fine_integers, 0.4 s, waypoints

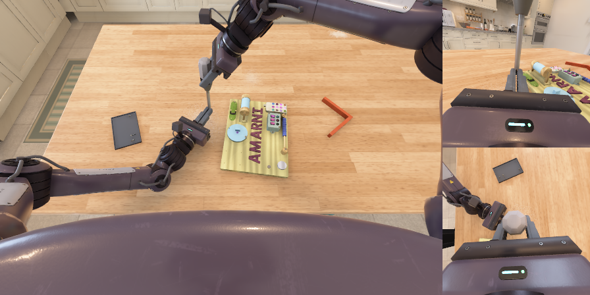R 566 48 224, 0 58 -81, 100 0 1, 34. L 559 46 80, 86 -51 1, -51 -86 0, 3. Base. Head 0 62. Camera 121 1 640, 47 0 -89, 0 -100 0
56609,4821,22412,-18671,-18719,-6015,3428,55862,4605,7956,19138,-5243,19280,271,0,0,0,-12,10823

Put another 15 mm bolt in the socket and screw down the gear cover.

56568,4808,22462,-18684,-18701,-5956,0,55858,4538,7967,19198,-5159,19323,1571,2,-6,-4,-5,10795
